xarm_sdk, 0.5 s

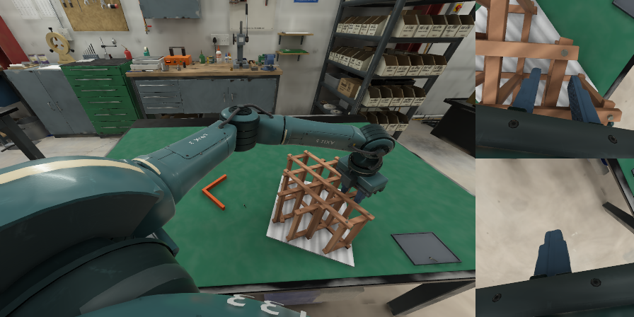R 399 -290 273, 0 0 -100, 94 34 0, 0. L 584 36 160, 20 -9 -98, -48 -88 -2, 36. Base. Head 42 38. Camera 94 58 573, 59 53 -62, 67 -74 0
right.set_servo_cartesian([398.8, -289.6, 272.8, -179.9, -0.3, 109.9])
right.set_gripper_position(0)
left.set_servo_cartesian([583.9, 36.1, 160.0, -178.9, -12.8, -28.9])
left.set_gripper_position(280)
base.move(0.0, 0.0, 0.0)
head.move(41.9, 38.0)

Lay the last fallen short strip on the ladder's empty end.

right.set_servo_cartesian([398.4, -289.4, 272.7, -179.9, -0.3, 110.0])
left.set_servo_cartesian([575.3, 40.9, 212.9, -178.9, -12.8, -28.9])
head.move(41.8, 38.0)
